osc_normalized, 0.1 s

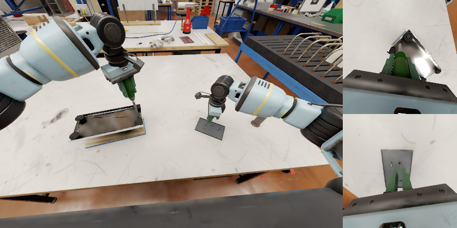R 552 -233 60, 0 0 -100, 96 -29 0, 12. L 579 135 241, 0 0 -100, -70 72 0, 31. Base. Camera 195 -6 537, 65 -5 -76, -8 -100 0

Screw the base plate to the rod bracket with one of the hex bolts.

[0.000, 0.000, 0.000, 0.000, 0.000, 0.000, 0.78, -0.003, 0.000, 0.000, 0.000, 0.000, 0.000, 0.98, 0.000, 0.000, 0.000]
